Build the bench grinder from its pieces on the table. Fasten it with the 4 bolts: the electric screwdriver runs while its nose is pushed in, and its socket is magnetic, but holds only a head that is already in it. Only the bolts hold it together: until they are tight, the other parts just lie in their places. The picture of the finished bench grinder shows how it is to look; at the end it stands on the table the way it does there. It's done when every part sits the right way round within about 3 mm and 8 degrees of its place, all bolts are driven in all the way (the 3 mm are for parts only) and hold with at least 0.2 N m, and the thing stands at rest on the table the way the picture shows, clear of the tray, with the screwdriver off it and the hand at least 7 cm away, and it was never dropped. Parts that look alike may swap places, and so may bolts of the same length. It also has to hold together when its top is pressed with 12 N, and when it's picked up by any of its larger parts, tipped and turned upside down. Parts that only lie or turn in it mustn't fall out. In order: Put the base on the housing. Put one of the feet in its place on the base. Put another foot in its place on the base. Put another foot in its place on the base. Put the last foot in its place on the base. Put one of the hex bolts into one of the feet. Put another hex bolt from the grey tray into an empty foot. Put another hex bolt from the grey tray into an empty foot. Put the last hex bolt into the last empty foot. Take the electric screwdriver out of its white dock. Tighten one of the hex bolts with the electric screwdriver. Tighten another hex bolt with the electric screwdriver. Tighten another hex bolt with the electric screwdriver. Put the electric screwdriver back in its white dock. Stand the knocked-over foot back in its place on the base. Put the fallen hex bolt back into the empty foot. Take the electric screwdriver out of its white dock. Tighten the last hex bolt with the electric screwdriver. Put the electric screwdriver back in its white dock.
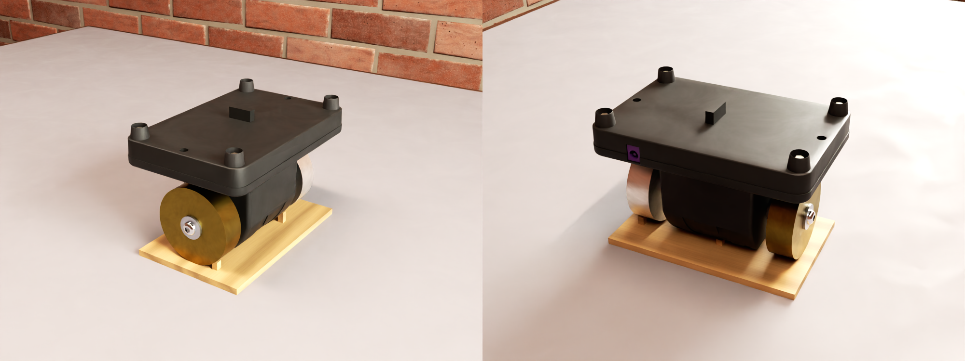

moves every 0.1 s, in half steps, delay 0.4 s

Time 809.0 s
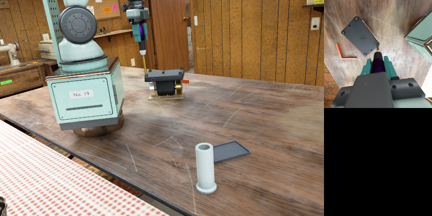C520 R475536555500600500442500419035e455423498

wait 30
R498506499
hold
hold
R500506500
hold
R498506499
hold
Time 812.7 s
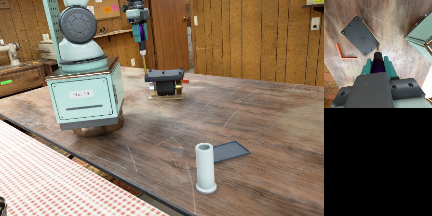C520 R475536555500600500442500419035e455423498

R498506499
hold
R498506499
hold
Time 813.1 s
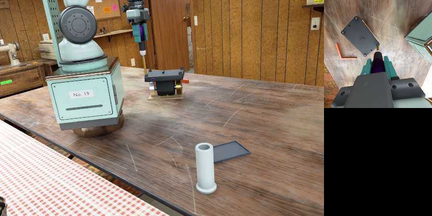C520 R475537555500600500442500419035e456423499

R498506499
hold
hold
R498506499
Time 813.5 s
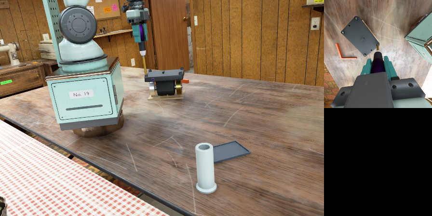C520 R475537555500600500442500419035e456423499

hold
hold
R500506500
hold
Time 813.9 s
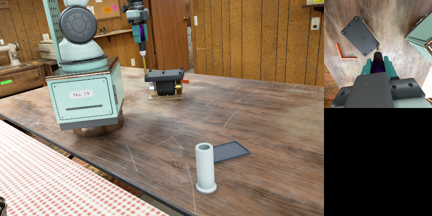C520 R475537555500600500442500419035e456423498

hold
hold
hold
R501506498
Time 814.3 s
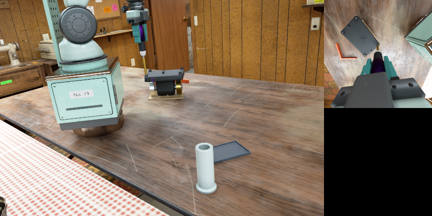C520 R475537555500600500442500419035e456423499

hold
hold
hold
R498506499
